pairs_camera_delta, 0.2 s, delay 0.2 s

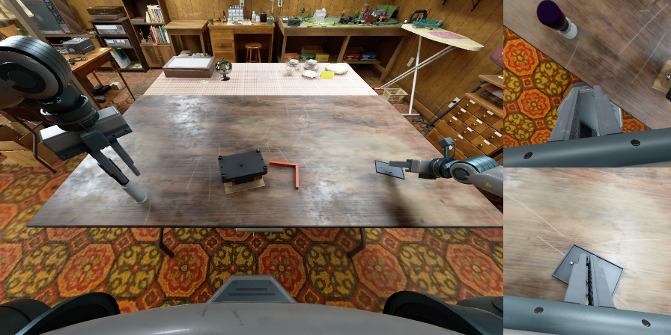R 632 -17 743, -4 -9 99, 100 2 4, 5. L -331 17 451, 0 64 77, 71 -54 46, 22. Base. Head 0 50. Camera 1366, 0 -64 -77

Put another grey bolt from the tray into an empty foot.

R: position x=-93 y=-12 z=-35 rotation rx=-7.8 ry=-4.6 rz=+11.2 grip=-5 | L: position x=+0 y=+0 z=+0 rotation rx=+0.0 ry=+0.1 rz=-0.1 | base forward=+0 left=+0 turn_left=+0.0 | head pan=+0.0 tilt=+0.1
